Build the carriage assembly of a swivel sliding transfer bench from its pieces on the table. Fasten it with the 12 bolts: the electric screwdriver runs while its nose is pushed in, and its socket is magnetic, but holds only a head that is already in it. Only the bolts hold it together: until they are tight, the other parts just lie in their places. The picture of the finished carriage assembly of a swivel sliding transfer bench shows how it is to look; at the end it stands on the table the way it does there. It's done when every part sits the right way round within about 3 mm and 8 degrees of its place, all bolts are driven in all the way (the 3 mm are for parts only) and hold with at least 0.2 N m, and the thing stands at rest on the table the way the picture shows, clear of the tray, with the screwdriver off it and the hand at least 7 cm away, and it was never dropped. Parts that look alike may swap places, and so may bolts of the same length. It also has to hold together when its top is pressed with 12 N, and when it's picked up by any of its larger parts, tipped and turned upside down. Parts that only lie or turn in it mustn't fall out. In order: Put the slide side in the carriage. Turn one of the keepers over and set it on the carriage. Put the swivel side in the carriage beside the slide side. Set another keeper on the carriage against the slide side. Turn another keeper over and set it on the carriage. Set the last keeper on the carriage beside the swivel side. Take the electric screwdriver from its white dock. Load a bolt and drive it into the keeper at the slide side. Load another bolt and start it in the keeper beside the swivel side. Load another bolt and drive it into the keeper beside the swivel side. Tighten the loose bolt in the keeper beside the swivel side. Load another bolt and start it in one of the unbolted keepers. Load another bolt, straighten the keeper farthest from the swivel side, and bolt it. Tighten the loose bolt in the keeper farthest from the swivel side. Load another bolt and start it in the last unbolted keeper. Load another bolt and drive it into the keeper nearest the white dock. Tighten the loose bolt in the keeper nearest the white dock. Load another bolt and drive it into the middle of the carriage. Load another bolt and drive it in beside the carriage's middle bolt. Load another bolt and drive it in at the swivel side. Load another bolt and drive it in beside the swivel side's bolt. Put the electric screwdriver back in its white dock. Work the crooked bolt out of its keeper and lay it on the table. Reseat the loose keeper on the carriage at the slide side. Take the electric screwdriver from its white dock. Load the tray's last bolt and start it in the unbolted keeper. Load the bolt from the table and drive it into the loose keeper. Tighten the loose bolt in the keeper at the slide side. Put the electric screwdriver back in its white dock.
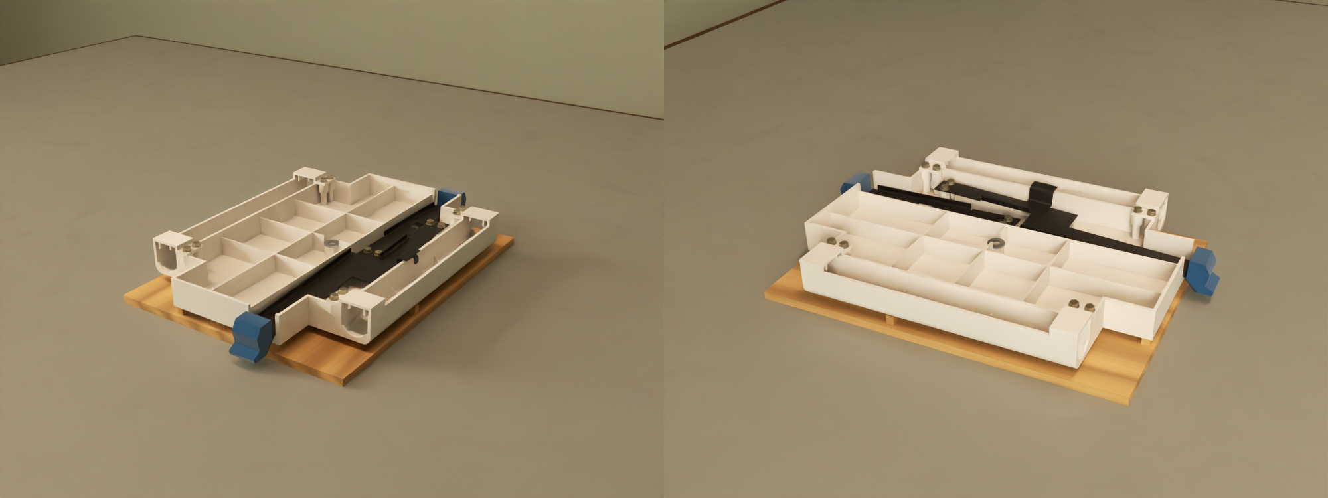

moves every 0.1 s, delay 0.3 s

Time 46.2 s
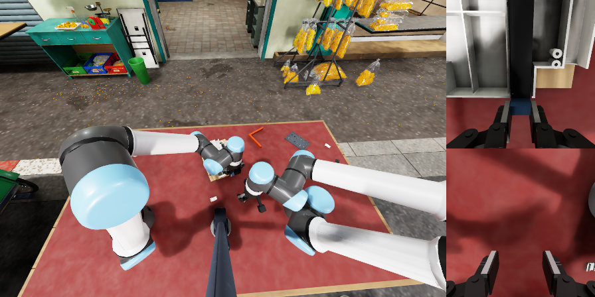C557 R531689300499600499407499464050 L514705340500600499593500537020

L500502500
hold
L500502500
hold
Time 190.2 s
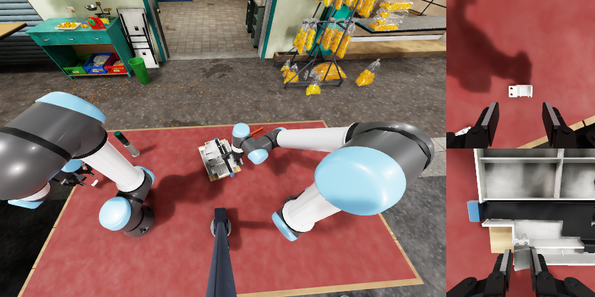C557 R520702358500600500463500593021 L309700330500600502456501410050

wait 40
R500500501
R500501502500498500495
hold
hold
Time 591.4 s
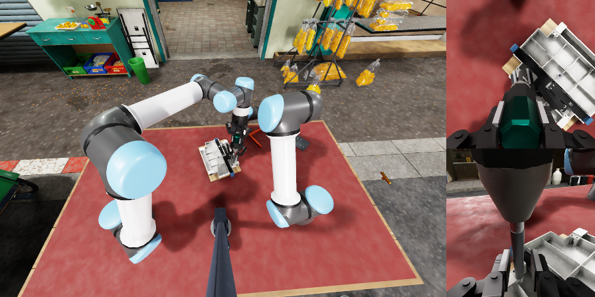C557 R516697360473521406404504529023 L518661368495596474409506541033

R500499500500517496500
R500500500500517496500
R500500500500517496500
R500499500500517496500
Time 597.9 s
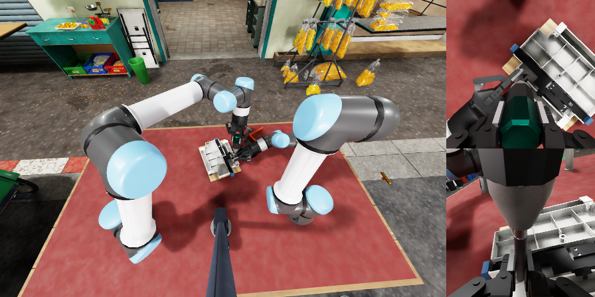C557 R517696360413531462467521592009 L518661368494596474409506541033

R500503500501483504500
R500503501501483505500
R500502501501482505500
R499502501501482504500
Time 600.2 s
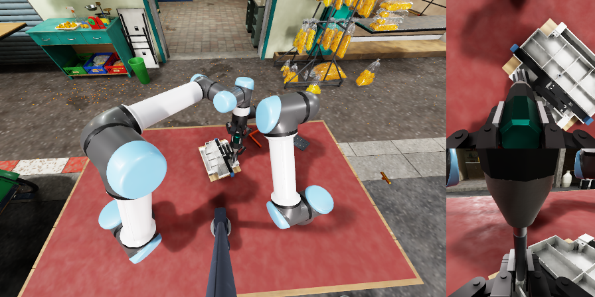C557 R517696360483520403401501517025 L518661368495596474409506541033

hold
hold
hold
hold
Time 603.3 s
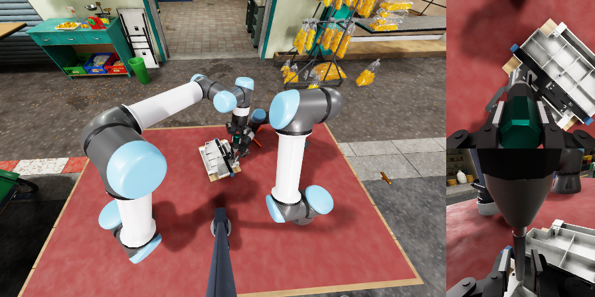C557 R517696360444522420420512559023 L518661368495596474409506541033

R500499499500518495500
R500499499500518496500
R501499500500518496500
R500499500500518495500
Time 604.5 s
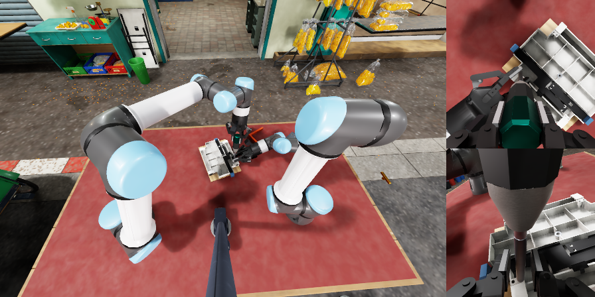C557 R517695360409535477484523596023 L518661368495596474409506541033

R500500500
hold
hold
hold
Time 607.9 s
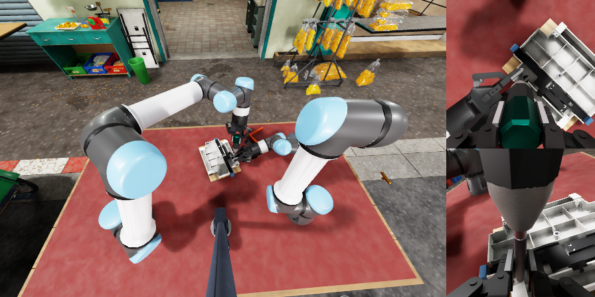C557 R517695360409535477484522596014 L518661368495596474409506541033

hold
hold
hold
hold
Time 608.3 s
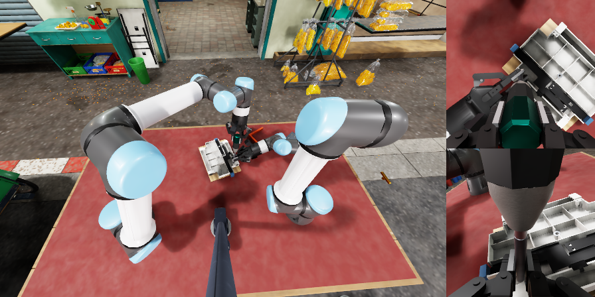C557 R517695360409535477484523596009 L518661368495596474409506541033

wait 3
R500501500
R500502500500498500500
R500503500501491502500
R500503500501485504500
R500502500501483504500
R500502500501482504500
R500502500501482504500
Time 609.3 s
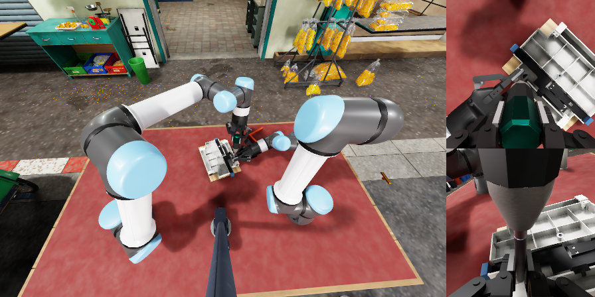C557 R517695360411532466472521594009 L518661368495596474409506541033

R500503500501482504500
R500503500501482504500
R500502500501483504500
R500502500501483505500
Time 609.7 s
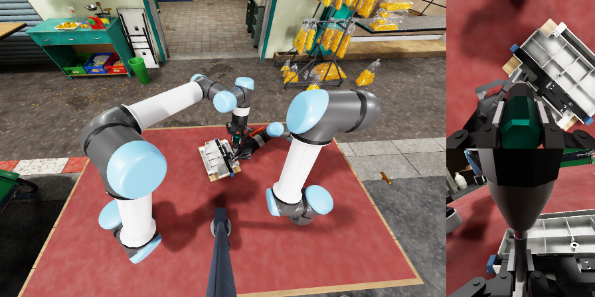C557 R517696360422527444446518583009 L518661368495596474409506541033

R499502500501483505500
R499502500501482505500
R499503500501482504500
R499503500501482505500
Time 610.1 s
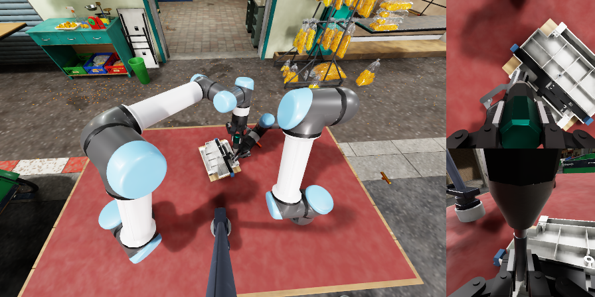C557 R517696360438523425426512566009 L518661368495596474409506541033

R499502500501483505500
R499502500501483505500
R499502499501482504500
R499502499501482504500
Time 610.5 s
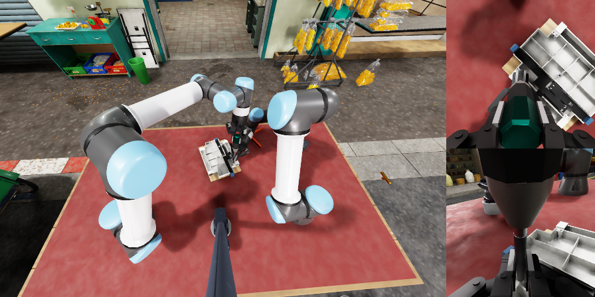C557 R517696360459520411410507543009 L518661368495596474409506541033

R499503499501485504500
R499503499501492503500
hold
hold
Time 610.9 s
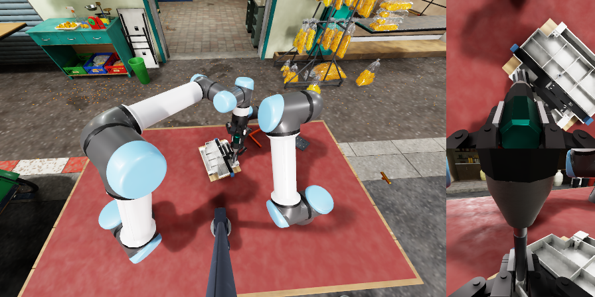C557 R517696360483519403402500517009 L518661368495596474409506541033

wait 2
R499502499
R499501500501500501514
R499501500501500501506
hold
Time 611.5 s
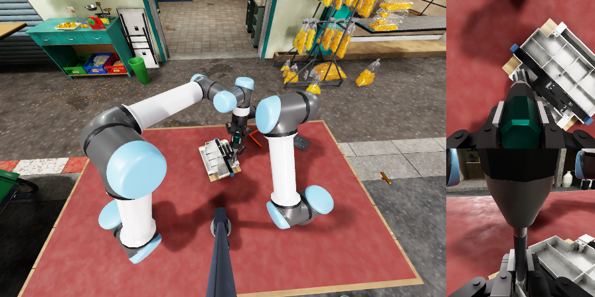C557 R517696360484519403401500517009 L518661368495596474409506541033

hold
R500500500500500500500
hold
hold
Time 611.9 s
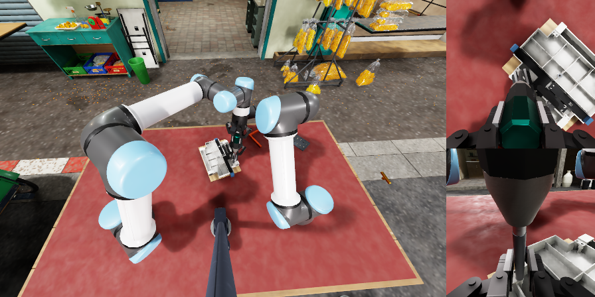C557 R517696360484520403401499517015 L518661368495596474409506541033

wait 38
R500500501500500500511
R501499505
R503497511
R503497516
R503497517 L500499501
R502498511 L500498501
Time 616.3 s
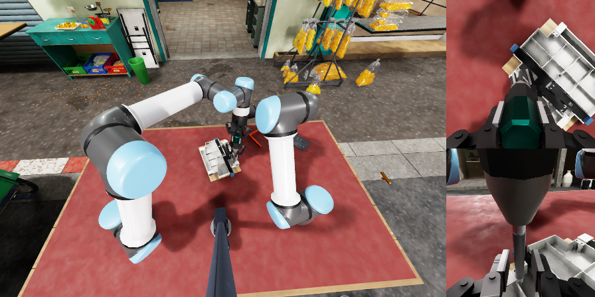C557 R517696361484520403401499517026 L518661368495596474409506541033

hold
hold
hold
L500498500
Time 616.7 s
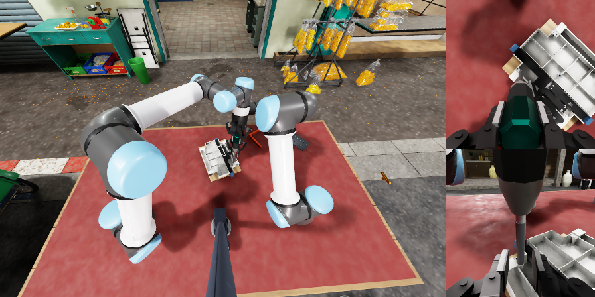C557 R518695367483520403401499517026 L518661368495596474409506541033

hold
hold
L500498500
hold
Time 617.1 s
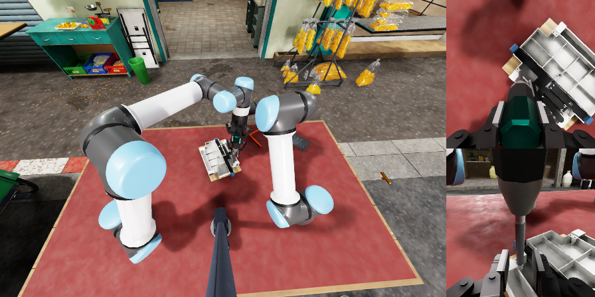C557 R518695367484520403401499517026 L518661369495597475409506541033

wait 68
L500499500
L500500499
hold
hold
hold
hold
hold
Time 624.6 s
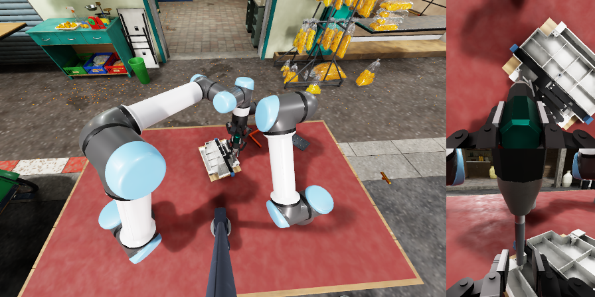C557 R518695367484520403401499517026 L518661368495597475409506541033

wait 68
R500500500500501500500
R501499500500505499500
R502498499500509498503
R503497498500513497500
R503497498499516496495
R503497498499518495500
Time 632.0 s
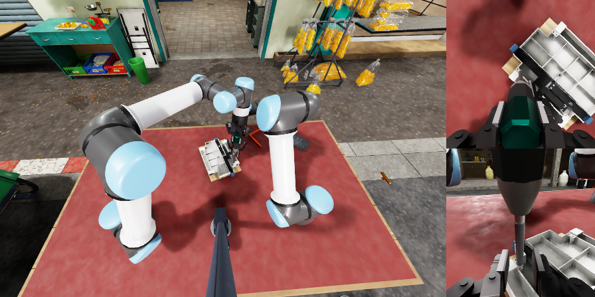C557 R518694367475520405403502526029 L518661368495597475409506541033

R503497497500518495496
R501497496501515496500
R499498494500511498500
R496500493500506499500
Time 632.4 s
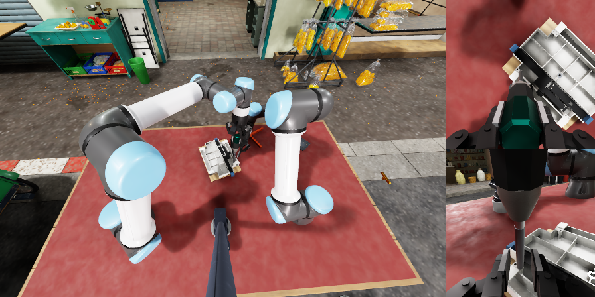C557 R520693366455521413412508547023 L518661368495597475409506541033

R495502492500503499497
R495502492
R496501494
R498501497
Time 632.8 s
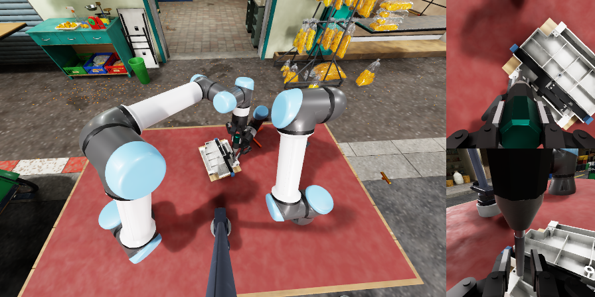C557 R518693363446522418418510557020 L519661368495597475409506541033

hold
hold
hold
hold
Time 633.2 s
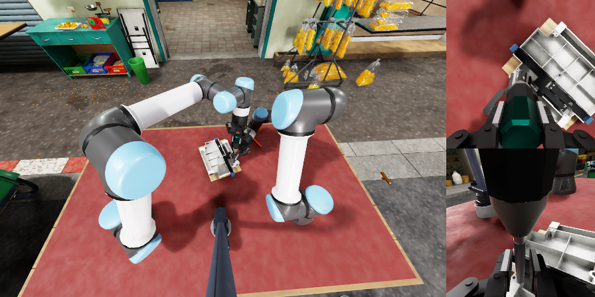C557 R517694361446522419418510557020 L518661368495597475409506541033

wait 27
R500500500501500500495
hold
hold
hold
R500500500499500500485
hold
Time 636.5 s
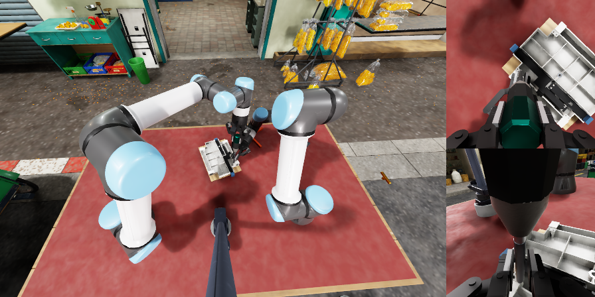C557 R517694361446523419418510557015 L518661368495597475409506541033

L500501500
hold
hold
hold
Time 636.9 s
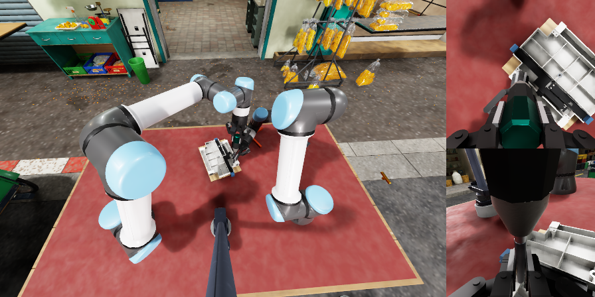C557 R517694361446522419418510557009 L518661368495597475409506541033

hold
hold
hold
hold
hold
R500501500
R500503499
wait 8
R499504499
R499505499
hold
R499505499501500500500
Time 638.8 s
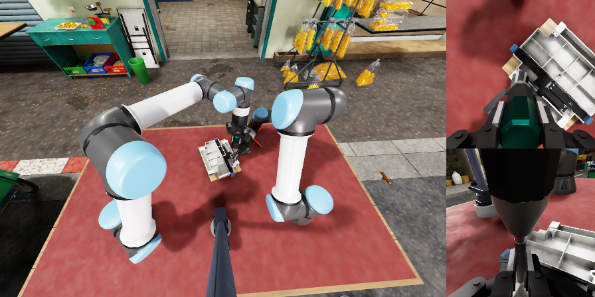C557 R517694361446522419418510557009 L518661369495597475409506541033

hold
hold
hold
hold
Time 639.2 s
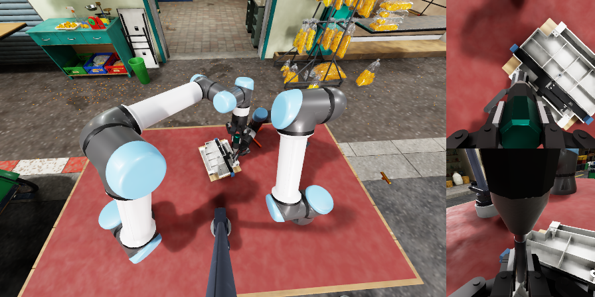C557 R517694361447522418418510556009 L518661369495597475409506541033

hold
hold
R499505499
R499506499
R499506499
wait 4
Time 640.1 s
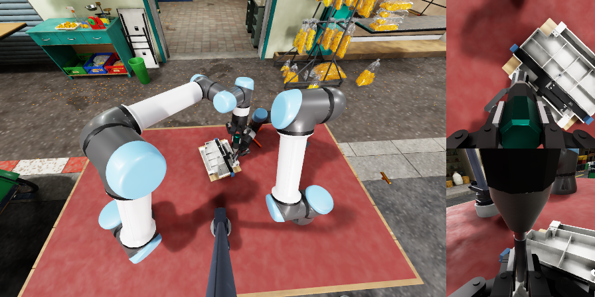C557 R517695361447522418418510556009 L518661369495597475409506541033

hold
hold
hold
R500503500
R499501500500499500500
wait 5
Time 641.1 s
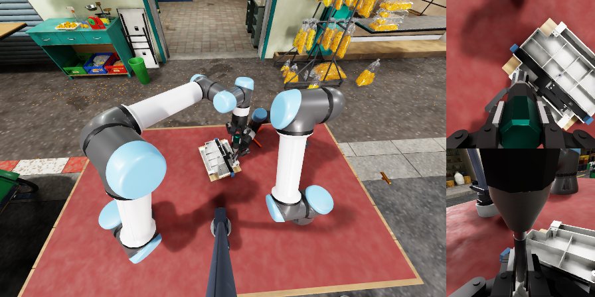C557 R517695361447521418417510555009 L518661369495597475409506541033

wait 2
R500501500500497501500
R500501500501490503500
R499501500501488503500
R499501500500493501500
hold
R500501499500500500500
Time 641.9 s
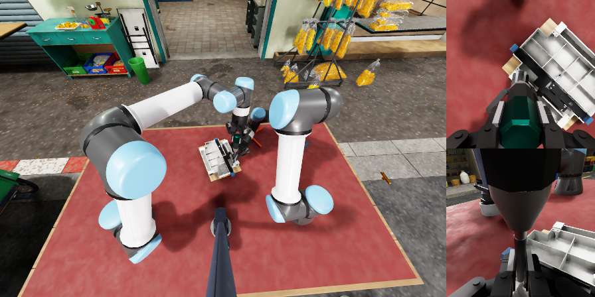C557 R517695361456521412411507546009 L519661368495597475409506541033

L500500499
hold
R499501499500499500500
R499501500500492502500
R499501500500487503500
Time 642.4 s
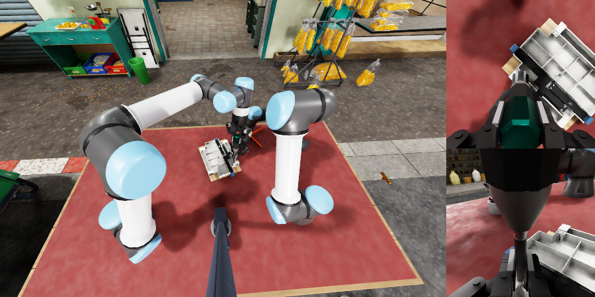C557 R517695361458521412411507544009 L518661368495597475409506541033

R499501500500490502500
hold
hold
hold
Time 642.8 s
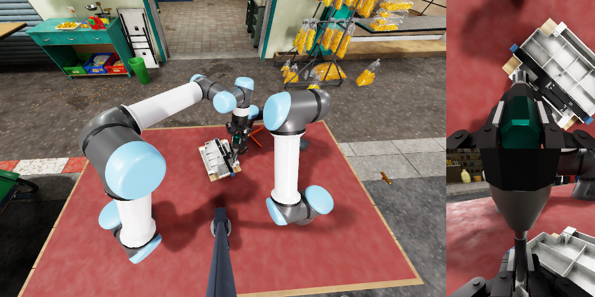C557 R517695361468520407406504533009 L518661368495597475409506541033

hold
hold
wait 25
R499501500500500500515
R499501500500500500507
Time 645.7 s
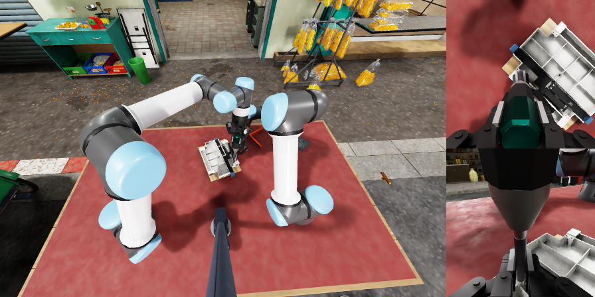C557 R517695361469520407405504532009 L518661368495597475409506541033

hold
R500500499
R500500499500500500507
hold
hold
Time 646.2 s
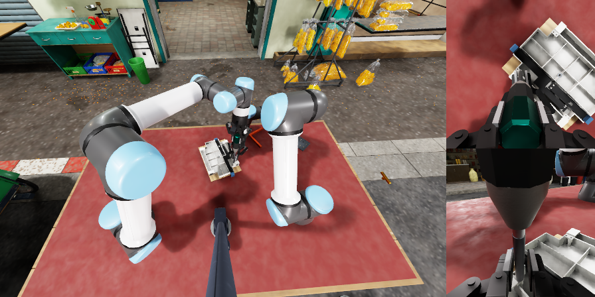C557 R517695361469520407405504532016 L518661368495597475409506541033

hold
hold
hold
hold
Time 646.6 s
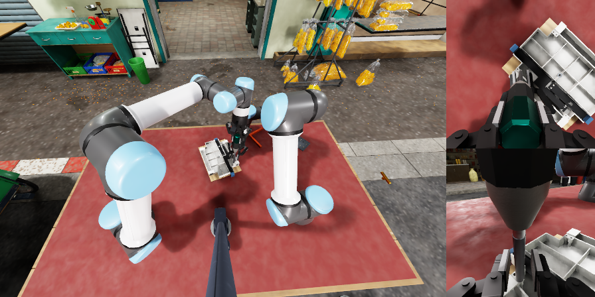C557 R517695361469520407405504532024 L518661368495597475409506541033

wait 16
R501499502
R502497507
R504494513
R507490520
R507488525
R505489528502501499500
R497493529505503498496
